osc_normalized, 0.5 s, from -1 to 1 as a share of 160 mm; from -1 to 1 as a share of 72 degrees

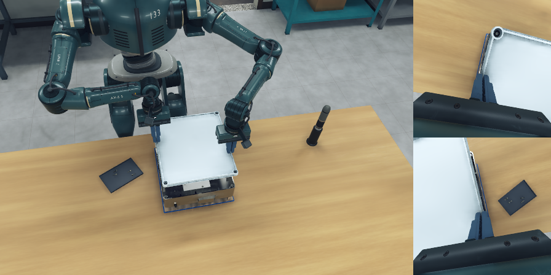R 412 8 961, 26 0 -97, 0 -100 0, 3. L 505 264 957, 0 0 -100, 1 -100 0, 3. Base. Camera 1211 -20 1978, -60 16 -79, 21 98 4

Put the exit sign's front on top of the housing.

[-0.014, -0.005, -0.390, 0.000, 0.000, 0.000, 1.00, 0.000, 0.000, -0.381, 0.000, 0.000, 0.000, 1.00, 0.000, 0.000, 0.000]
